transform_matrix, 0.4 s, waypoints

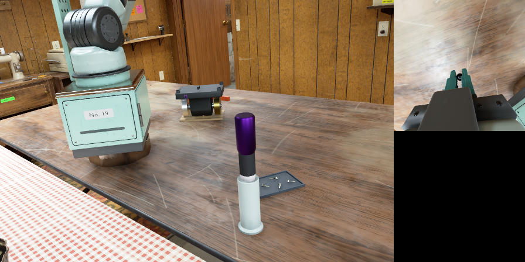R -38 364 107, 0 0 -100, 60 -80 0, 14. Camera 243 -975 408, 0 94 -35, 99 -4 -10
matrix: 0.803 0.596 -0.002 -0.038 0.596 -0.803 0.000 0.364 -0.002 -0.002 -1.000 0.107; gripper: 0.014

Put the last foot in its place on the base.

matrix: 0.988 0.156 0.005 0.114 0.156 -0.988 -0.005 0.371 0.004 0.005 -1.000 0.137; gripper: 0.009
